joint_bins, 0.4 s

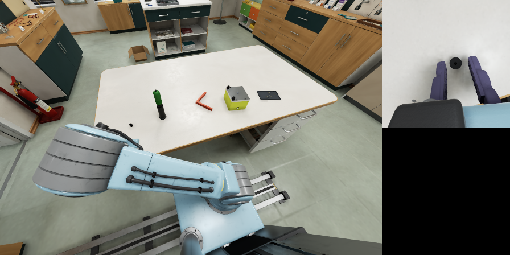R joints -79 45 -30 110 -39 24 96, 425 384 799, 54 -12 -83, -23 -97 0, 30. Torso joints 430. Base. Camera 9 163 1407, 55 -17 -81, -30 -95 0

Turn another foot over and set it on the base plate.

128 129 128 127 128 127 129 107 128 128 128 128
